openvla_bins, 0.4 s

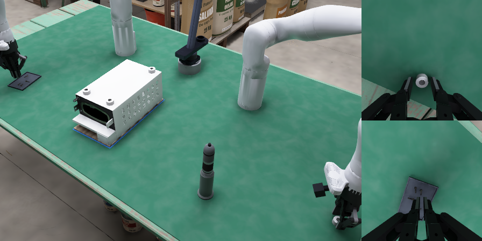R -666 -195 1398, 0 76 65, -100 -3 3, 7. L 426 255 924, -1 76 65, 12 -65 75, 39. Camera 826, 1 -76 -65

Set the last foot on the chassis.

128 128 128 128 128 128 25 128 130 129 128 128 128 115
